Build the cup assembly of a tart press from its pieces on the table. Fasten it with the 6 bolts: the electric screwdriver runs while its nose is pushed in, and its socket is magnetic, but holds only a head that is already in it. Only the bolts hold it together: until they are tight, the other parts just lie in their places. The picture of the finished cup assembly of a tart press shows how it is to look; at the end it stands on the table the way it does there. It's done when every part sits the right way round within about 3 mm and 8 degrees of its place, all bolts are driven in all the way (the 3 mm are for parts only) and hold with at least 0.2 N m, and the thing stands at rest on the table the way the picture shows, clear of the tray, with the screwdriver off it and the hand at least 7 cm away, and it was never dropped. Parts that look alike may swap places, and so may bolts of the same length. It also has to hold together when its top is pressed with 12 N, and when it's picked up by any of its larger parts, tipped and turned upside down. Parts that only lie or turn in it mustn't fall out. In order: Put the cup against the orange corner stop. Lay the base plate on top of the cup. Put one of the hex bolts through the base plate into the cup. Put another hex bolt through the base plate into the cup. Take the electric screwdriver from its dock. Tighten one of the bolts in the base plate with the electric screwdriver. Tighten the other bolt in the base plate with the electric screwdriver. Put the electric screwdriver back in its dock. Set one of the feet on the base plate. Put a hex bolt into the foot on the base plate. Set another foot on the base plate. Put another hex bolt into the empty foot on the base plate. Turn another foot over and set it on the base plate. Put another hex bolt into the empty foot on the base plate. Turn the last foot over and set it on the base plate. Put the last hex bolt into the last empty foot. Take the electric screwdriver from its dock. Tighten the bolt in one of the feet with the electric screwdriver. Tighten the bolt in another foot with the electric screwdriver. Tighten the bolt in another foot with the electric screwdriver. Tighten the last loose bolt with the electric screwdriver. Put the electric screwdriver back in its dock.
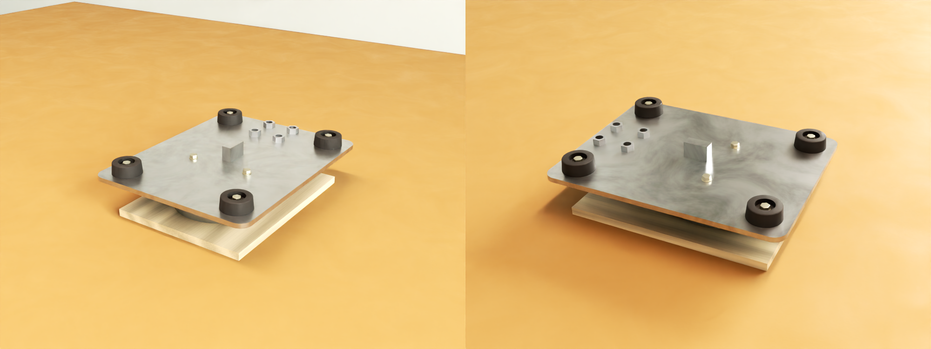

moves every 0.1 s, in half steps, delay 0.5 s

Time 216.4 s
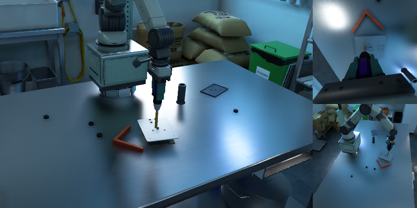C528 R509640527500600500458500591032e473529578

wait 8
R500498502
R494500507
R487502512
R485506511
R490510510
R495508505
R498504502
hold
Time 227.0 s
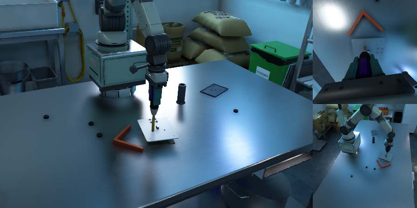C528 R507647530500600500458500591032e473531577

hold
hold
hold
hold
hold
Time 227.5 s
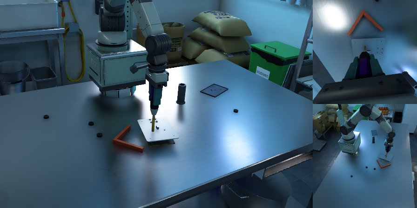C528 R507647530500600500458500591032e471531576

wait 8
R500504500
R500498500
R500488502
R502478502
R504474503500498500500
R507482506
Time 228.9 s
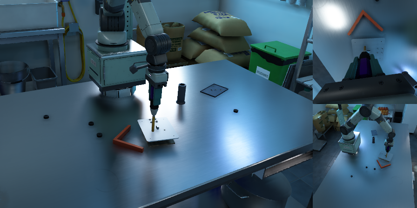C528 R507647530500600500458500591032e470531575

R517490516500496500500
R535488536500490500500
R550484553500484500500
R561482570500480500500
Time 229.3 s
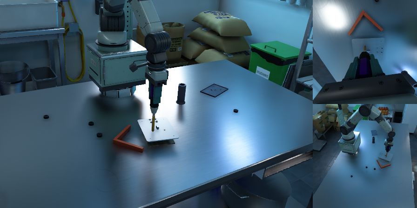C528 R507644530500600500458500591032e469530577

R563480579500478500500
R560480584500478500500
R561480592500478500500
R554480595502478500500
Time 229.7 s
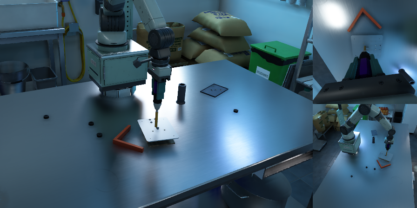C528 R511641534500600500454500589032e471528579

R548480594502478500500
R542480594500478500500
R539482600500476500500
R533482599500476500500
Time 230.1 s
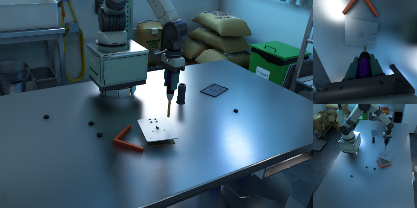C528 R524638550500600499441501580032e477523587

R526480601500476500500
R520478602502476500500
R513478603502476500500
R504478599500476500500
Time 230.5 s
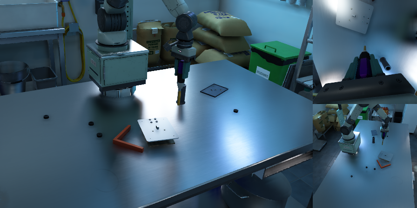C528 R535634571500600500428500569032e481519596

R500480588500478500500
R500486569500482500500
R499502545502488500500
R499522522
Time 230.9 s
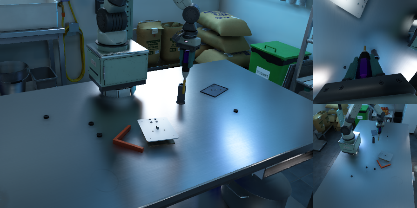C528 R542630594500600500416500555032e483515606

R499540506
R500552500
R500558500
R498562498
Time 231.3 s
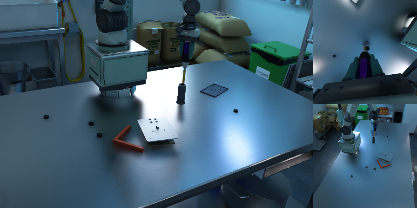C528 R542626613500600499408500540032e483512614

R498558500
R500552500
R500538500
R498522500
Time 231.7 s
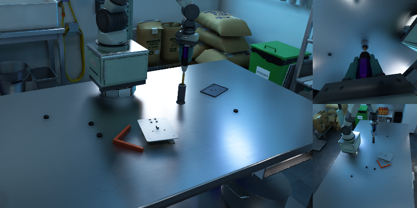C528 R542634616500600500408500538032e488515612

R500506500
R500500500
hold
hold
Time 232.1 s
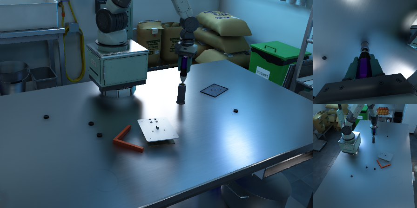C528 R542647615500600500408500538032e497521609

hold
hold
R500500500
R500504500
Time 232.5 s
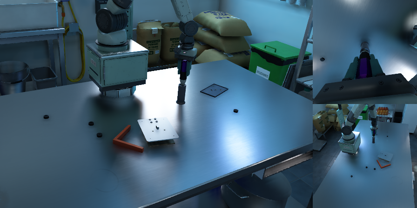C528 R542650616500600500408500538032e500522609

R500506500
R500508502
R500508502
R500508500
R500506500
hold
R500498500
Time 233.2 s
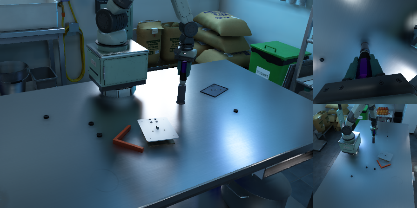C528 R542652615500600500408500538032e501523608

hold
hold
hold
hold
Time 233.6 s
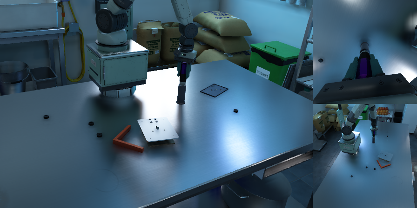C528 R542653616500600500408500538032e502524609

hold
hold
R500498500500500500530
R500500500
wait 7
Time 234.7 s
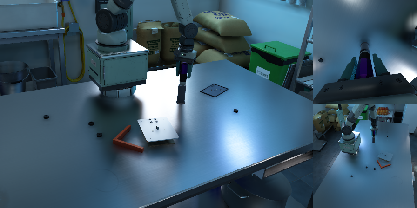C528 R542653616500600500408500538053e502524609

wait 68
R500494500
R500486500
R500466500
R500446500
R502432500
R502428500
R500438500
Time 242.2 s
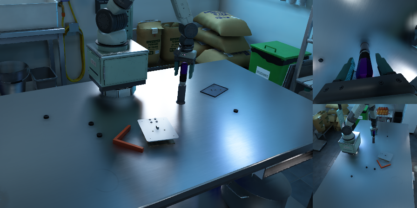C528 R542653616500600500408500538062e502524609

R498454500
R492474490500502500500
R483496476500508500500
R466508456502516498500
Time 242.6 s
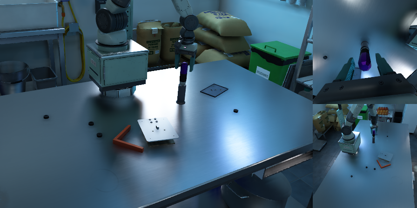C528 R542642616500600500408500538062e493518610

R451516439504522499500
R439522428504526499500
R435524429505526497500
R431524430505526497500
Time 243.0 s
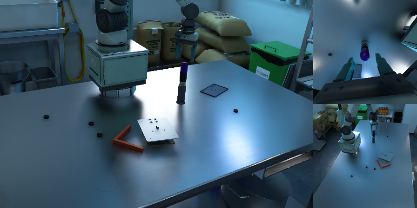C528 R541632615500600500408500539062e486513612

R428526432505528497482
R428528434503528496500
R425530438503526495500
R420532441505526495500
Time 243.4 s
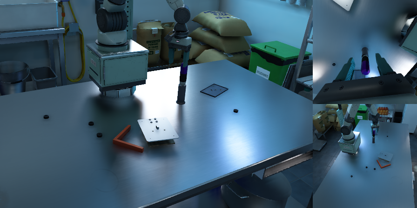C528 R531635603501600502415500552062e480513608

R420532443505526495500
R420534445503526495500
R421536449503526495500
R416538450503526495500
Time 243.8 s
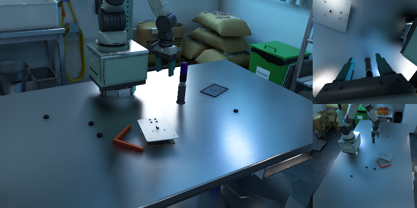C528 R516641588505600505427500569057e472513601

R416538452503526495500
R415540456501526494500
R412542459501526496500
R414542464503524496500
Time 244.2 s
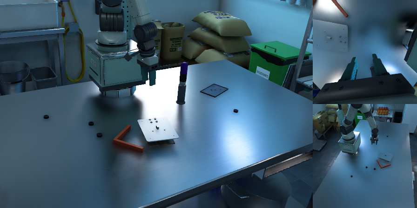C528 R498648575511599507442500582044e461517591

R415542466501524494500
R412546470501526494500
R414546472501526496500
R415546474501524496500
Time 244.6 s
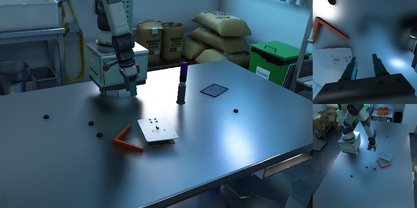C528 R480656565517598507460500591044e446524582

R417548477501524496500
R430544483498520498500
R447538489498516500500
R469530494500510500500
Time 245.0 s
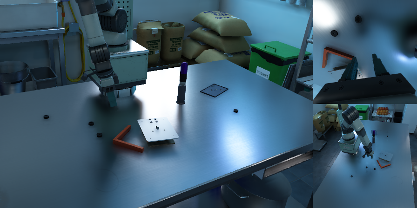C528 R460666558522597505478500598044e427533576

R488522498
R496514499
R500506500
R500502500
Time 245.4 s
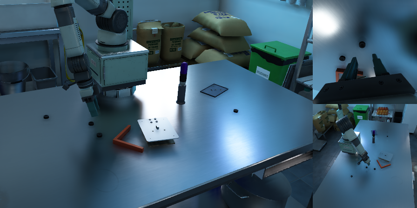C528 R443676553526597501495500600044e411543575

hold
hold
hold
hold
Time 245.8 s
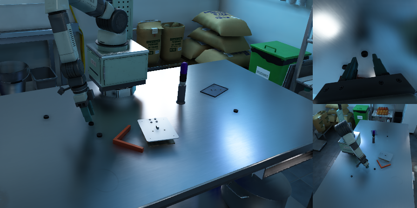C528 R439682552526597500499500600044e407548574

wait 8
R500500500500502500490
R500500500500502502500
R502500500499500506500
R502502500499500516500
R502502500501500523500
R500504500502500521500
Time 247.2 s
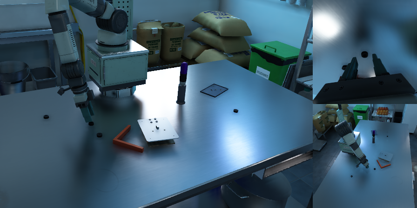C528 R439682552526597500500500600044e408548574

R500508500500500518500
R502512500498500518500
R502512498499500514500
R500510500500500508500
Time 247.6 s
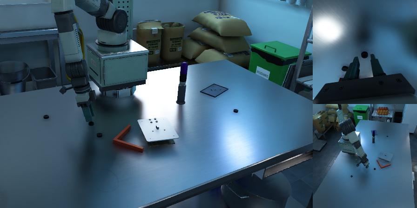C528 R439682552518598499500501600034e415546571

R500510500
R500510500499500504500
R500510500
R500510500
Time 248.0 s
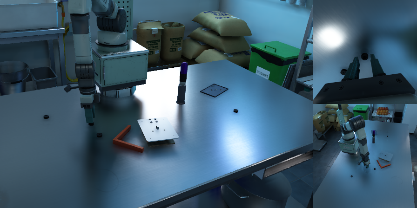C528 R439684552504600499500501600034e433545565

R500510500
R500508500
R502506500
R500506500
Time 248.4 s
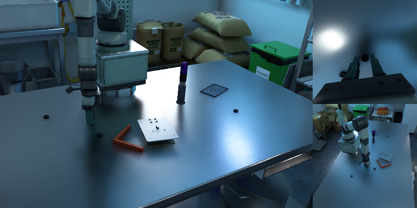C528 R439686552501600499500501600034e439546563

R500506500
R500504500
R500504500
R500506500
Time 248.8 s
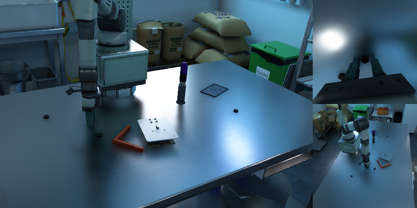C528 R439688552501600499500501600034e440548561

R500500500
hold
hold
hold
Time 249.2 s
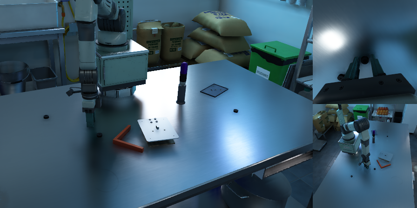C528 R439689552501600499500501600034e440549561

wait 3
R500500500500500502494
hold
hold
R500500500500500500494
hold
R500500500500500500494
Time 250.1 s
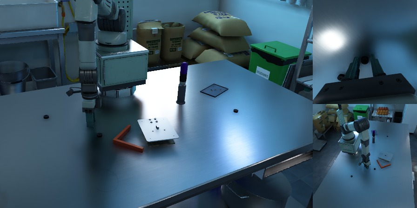C528 R439689552500600499500501600034e440549561

hold
R500500500500500500494
hold
hold
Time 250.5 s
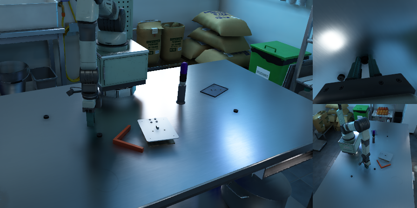C528 R439689552500600499500501600023e441549560

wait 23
R500496500
R500490500
R502478500
R506466499
R520464500502502500500
R541470500502504500500
R565474503500506500500
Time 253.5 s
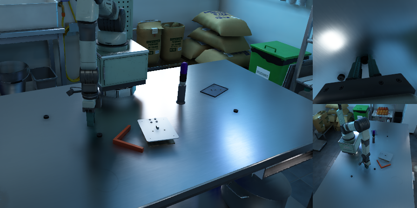C528 R439689552500600499500501600022e441549561

R583474503500510498500
R594472499500512498500
R598474500500510500500
R600476500500510500500
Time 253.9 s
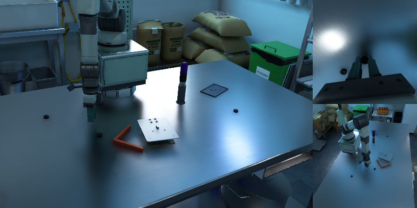C528 R441683552500600499501501600022e443543564

R600480502500512500500
R600484500500512500500
R600488500500510500500
R600492500500510498500
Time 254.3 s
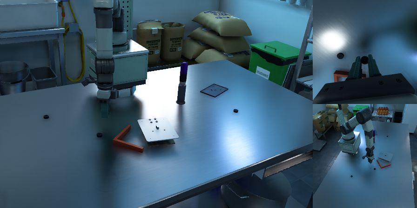C528 R458677552500600500508500600022e456538567

R600494500500512498500
R602498501500512500500
R602500501500512500500
R598504500500510500500
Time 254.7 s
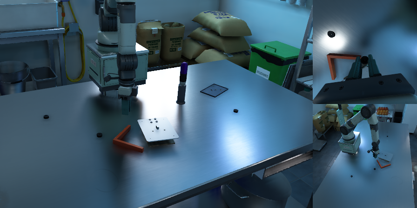C528 R480672552500600500516500599022e474535573

R598508500500510500500
R580510500498510498500
R559512500498508498500e540522516
R533512499
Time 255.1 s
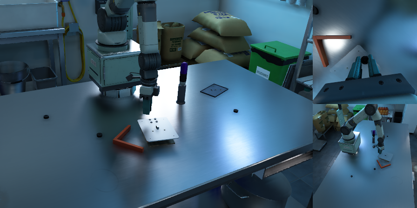C528 R503671552500600500525500597022e489536579

R514514501
R504512499500500500500
R500508500
R500504500
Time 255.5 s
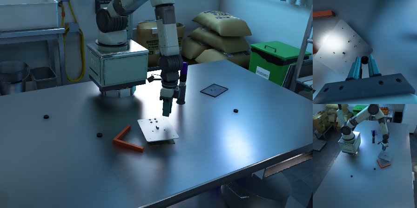C528 R523672552500600500532500595022e502541584

hold
R500500500
hold
hold
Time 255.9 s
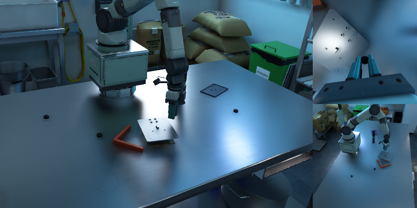C528 R528675552500600500534500594022e506545584

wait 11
R496500501
R489500504
R478502508
R465506513
R463512513
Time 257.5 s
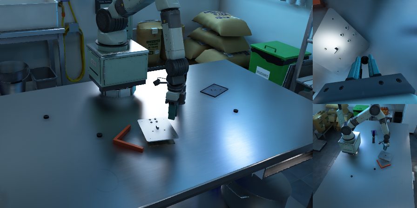C528 R528676552500600500534500594022e506545584

R472516508
R483512505
R493508503
hold
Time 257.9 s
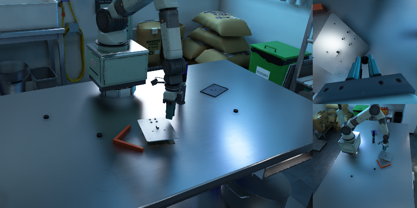C528 R524676553500600500534500594022e505544584

R500502500
hold
hold
hold
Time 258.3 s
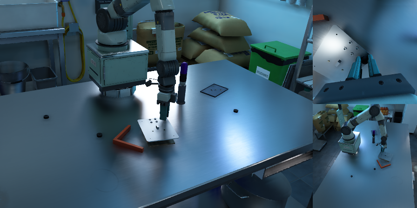C528 R519679555500600500534500594022e502544581

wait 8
R500502500
R500504500
R500506500
R500508500
R500508500
R500500500
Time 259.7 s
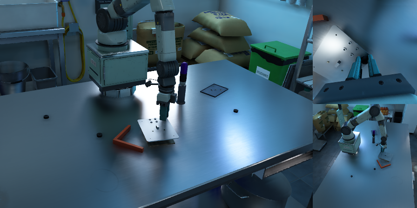C528 R519679555500600500534500594022e502545581

hold
hold
hold
hold
